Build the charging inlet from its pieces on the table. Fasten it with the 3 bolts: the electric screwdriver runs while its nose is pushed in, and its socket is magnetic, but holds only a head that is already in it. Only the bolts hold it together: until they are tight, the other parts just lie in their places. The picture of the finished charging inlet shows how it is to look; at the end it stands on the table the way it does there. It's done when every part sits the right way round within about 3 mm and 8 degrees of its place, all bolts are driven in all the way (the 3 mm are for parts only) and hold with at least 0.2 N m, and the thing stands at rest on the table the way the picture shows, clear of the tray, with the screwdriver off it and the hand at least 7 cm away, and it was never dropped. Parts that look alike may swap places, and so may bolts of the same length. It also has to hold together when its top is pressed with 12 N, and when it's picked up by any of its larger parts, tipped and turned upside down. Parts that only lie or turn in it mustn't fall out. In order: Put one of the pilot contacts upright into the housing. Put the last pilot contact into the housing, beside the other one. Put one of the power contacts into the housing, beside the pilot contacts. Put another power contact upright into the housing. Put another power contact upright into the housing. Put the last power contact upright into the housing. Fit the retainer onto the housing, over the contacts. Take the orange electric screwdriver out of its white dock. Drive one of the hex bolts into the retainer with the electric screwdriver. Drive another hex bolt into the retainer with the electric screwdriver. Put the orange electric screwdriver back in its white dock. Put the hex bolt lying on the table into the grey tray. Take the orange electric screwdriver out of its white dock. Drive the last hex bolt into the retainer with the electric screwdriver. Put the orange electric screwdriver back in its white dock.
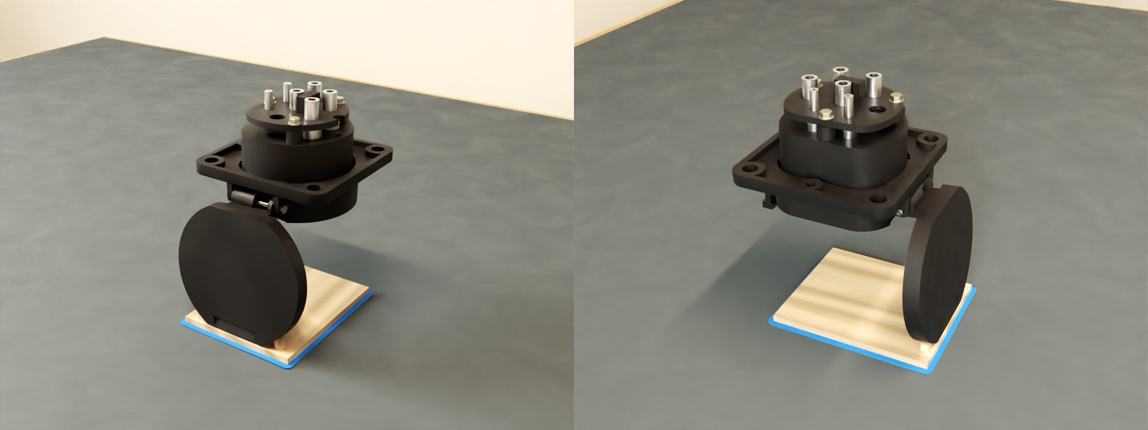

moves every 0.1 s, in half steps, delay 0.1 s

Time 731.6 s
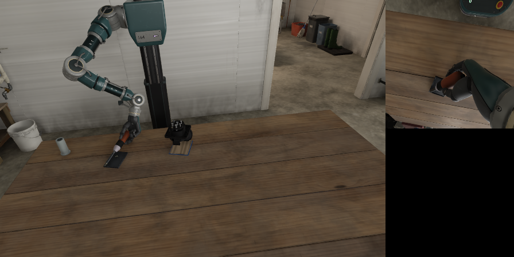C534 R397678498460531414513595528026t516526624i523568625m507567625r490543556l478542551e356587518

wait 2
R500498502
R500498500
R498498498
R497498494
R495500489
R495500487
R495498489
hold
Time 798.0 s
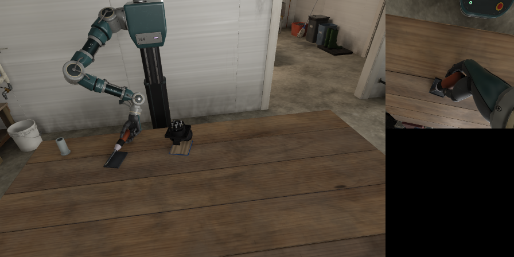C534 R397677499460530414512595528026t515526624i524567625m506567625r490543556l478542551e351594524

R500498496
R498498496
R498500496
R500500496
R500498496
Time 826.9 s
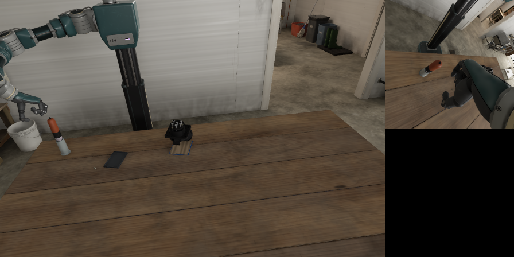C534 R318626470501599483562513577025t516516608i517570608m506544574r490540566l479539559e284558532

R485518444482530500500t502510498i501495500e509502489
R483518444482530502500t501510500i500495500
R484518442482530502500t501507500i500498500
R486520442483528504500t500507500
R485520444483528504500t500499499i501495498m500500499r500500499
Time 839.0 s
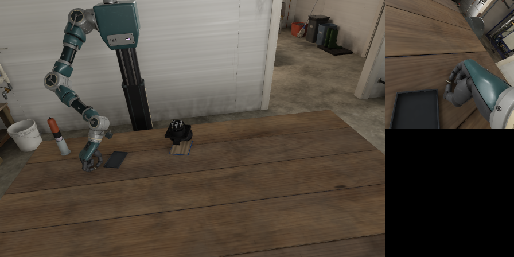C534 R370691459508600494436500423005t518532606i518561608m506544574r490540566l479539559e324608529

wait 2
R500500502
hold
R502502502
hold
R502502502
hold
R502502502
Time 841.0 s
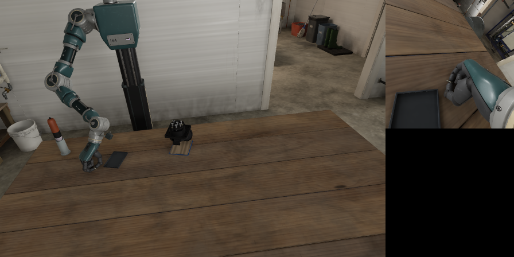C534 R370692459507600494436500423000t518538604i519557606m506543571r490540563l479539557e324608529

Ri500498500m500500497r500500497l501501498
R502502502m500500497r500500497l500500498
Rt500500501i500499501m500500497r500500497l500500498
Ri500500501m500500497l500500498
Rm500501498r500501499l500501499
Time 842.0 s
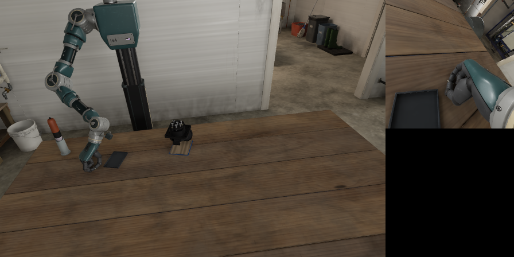C534 R370692458507600494436500423000t518540604i519555606m506545564r490541557l478541552e324608529

Rt500503499i500497499r499501499
Rr499501499
hold
Rt500501500i500498500m500500501r500500501
Rm500500502l501499501
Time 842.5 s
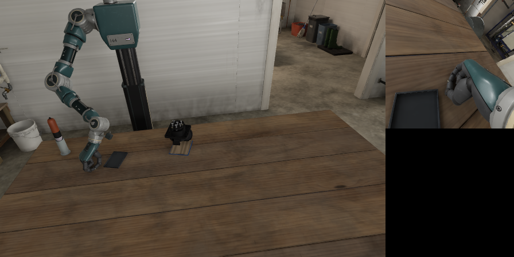C534 R370692458507600494436500423000t518540605i519555606m506545563r490542556l478542551e324608529

Rr500500502l501499502
Rm500500502
Rr500500501
R502502504
R502498504
R502494502
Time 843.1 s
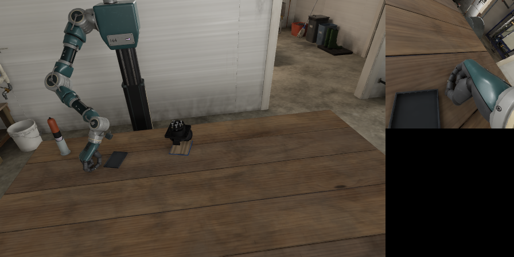C534 R370692459508600494436500423000t518540605i519555607m506545566r490542558l479541553e324608529

R500490502
R500486502t500502500i500497499
R500486502t500503499i501497498
R502486500t500504499i501496498m500500499r500500499l500500499
R502488500m500500498r500501498
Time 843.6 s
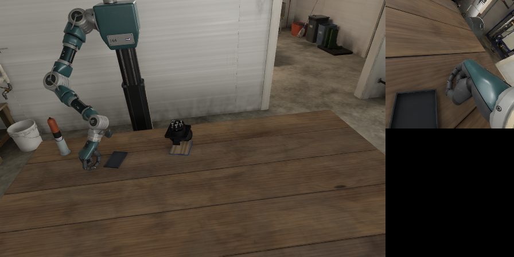C534 R370689459507600494436500423000t518540605i519554607m506545566r490542558l479541553e323607529

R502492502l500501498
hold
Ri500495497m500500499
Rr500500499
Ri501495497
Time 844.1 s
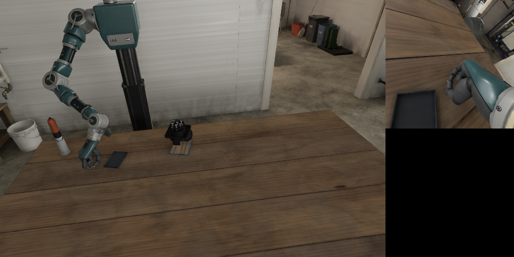C534 R370688459507600494436500423000t518540606i519554607m506545563r490543556l478542551e322607529

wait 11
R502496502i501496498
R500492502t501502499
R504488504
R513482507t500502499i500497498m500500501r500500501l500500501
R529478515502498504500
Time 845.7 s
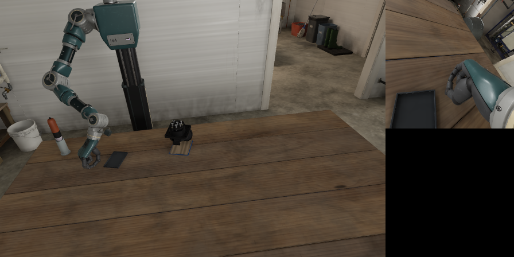C534 R370687459508600494436500423000t518540606i519554607m506545563r490543556l478542551e322607529

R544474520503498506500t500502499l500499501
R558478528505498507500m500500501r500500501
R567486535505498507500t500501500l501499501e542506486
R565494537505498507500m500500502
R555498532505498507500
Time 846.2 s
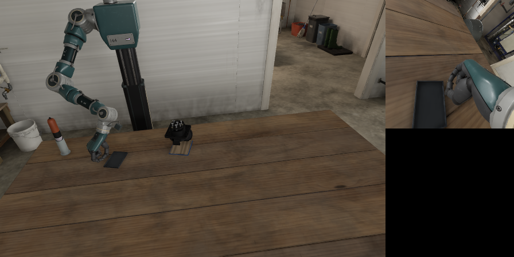C534 R383682466503600498438500422000t518540606i519554607m506544564r490543558l478541552e330608527

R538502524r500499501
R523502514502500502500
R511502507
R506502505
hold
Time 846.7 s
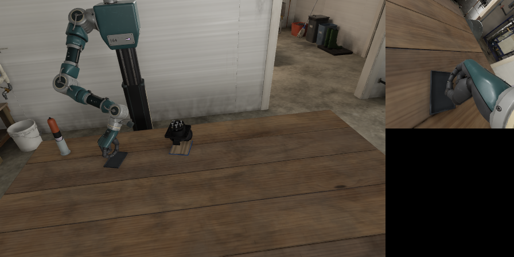C534 R390682470500600500438500421000t518540606i519554607m506544566r490542559l479541553e335610527

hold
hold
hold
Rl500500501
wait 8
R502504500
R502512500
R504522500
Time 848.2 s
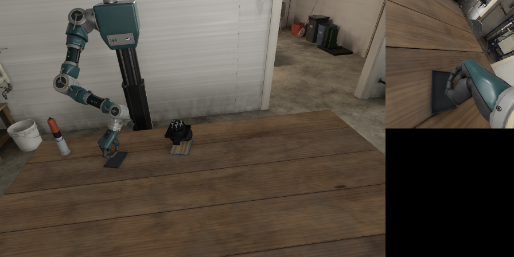C534 R391683470500600500438500421000t518540606i519554607m506544566r490542559l478541554e336610527

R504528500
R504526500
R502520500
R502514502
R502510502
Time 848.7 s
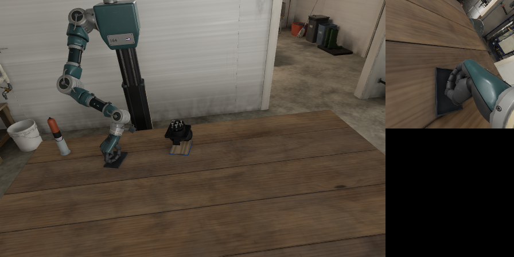C534 R391690470500600500438500421000t518540606i519554607m506544566r490542559l478541554e339612528

hold
hold
hold
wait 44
Rt500501500i501498499
Rt500501500i500499500
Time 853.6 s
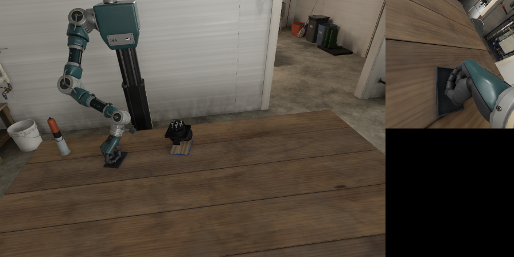C534 R391690470500600500438500421000t518540606i519554607m506544566r490542559l478541554e339612529

Rt500499500i500501500
Rt500498500i499502500
Rt500497500i500503500
Rt500494500i499506500m500500502r500500502l500500501
Rm500499505l500500502
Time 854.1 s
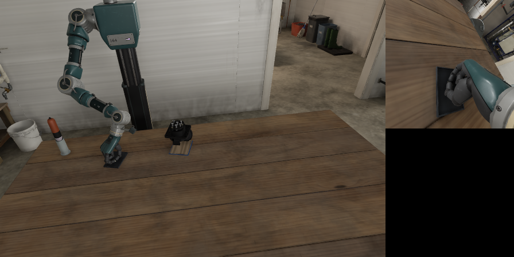C534 R391690470500600500438500421000t518537606i519557608m506544566r490542559l478541554e339612529

Rt499496500i499504500l500500503
Rm500500505r500500502l500500502
Rm500500503l500500502
Rr500500502l500500502
R502492502m500500502r500500502
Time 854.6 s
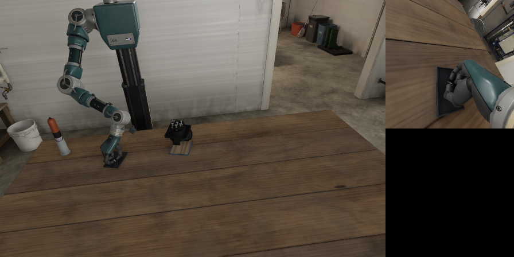C534 R391690470500600500438500421005t517533606i518562608m506543573r490542562l478541557e339612529

R502484502
R502478502r500500502l500499501
R502478502r500499503l501498501e493490491
R504480502t500499500r500499502l501499501
R502484502
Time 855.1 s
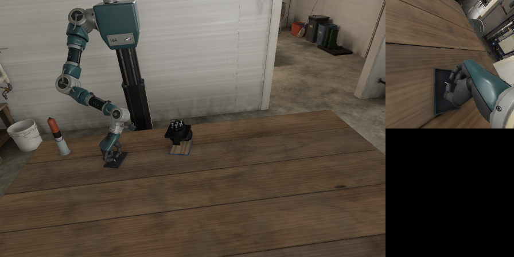C534 R391686470500600500438500421005t517533606i518562608m507543574r490541566l479539559e337611527

R502492502
hold
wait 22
Rt501499503i500502503m500500502
Rt501490512i498513513m499499514
Rt500474518i501529518m498515537
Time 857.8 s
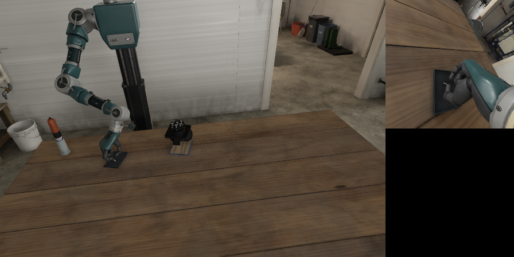C534 R391685470500600500438500421010t518530610i517566613m506543578r490541566l479539559e337611527

Rt498462514i502537512m499544547
Rt500467506i504527503m500554535
Rt498481499i506512499m502543514
Rt498492498i505505499m501526501
Rt498497499m501513499
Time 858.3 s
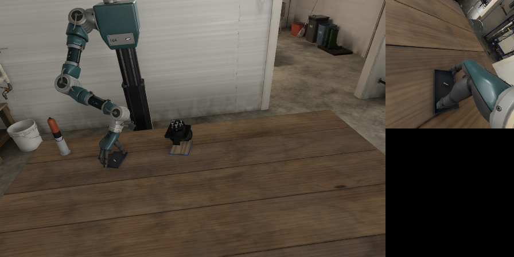C534 R391685470500600500438500421096t516489623i523603625m506600626r490541566l479539559e337611527

Ri501503499
hold
hold
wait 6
R502492502
R502480504t500501501i500498501m500498500
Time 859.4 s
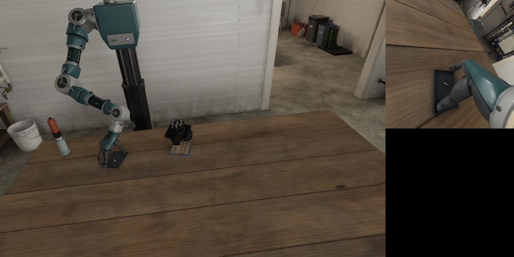C534 R391684470500600500438500421096t515488623i524605624m506606625r490541566l479539559e337610527

R500460504t500507501i500493501m500493500
R498442504t500511501i500488501m500488500
R496422504t500514501i500488500m500488500e474478483
R494404503500502502500i500490500m500488500
R494394501i500496500m500494500
